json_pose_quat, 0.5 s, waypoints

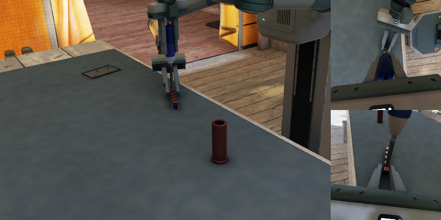R 588 -45 23, 37 76 -53, 90 -43 0, 26. L 589 -44 182, 0 0 -100, -100 2 0, 33. Base. Camera 1254 1118 573, -43 -80 -42, -86 50 -6
{"right": {"position": [0.588, -0.045, 0.023], "rotation": [0.257, -0.739, -0.468, -0.410], "gripper": 0.026}, "left": {"position": [0.589, -0.044, 0.182], "rotation": [0.001, 0.701, -0.713, 0.001], "gripper": 0.033}, "base": [0.000, 0.000, 0.000]}

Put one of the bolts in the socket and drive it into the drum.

{"left": {"position": [0.588, -0.045, 0.181], "gripper": 0.023}}
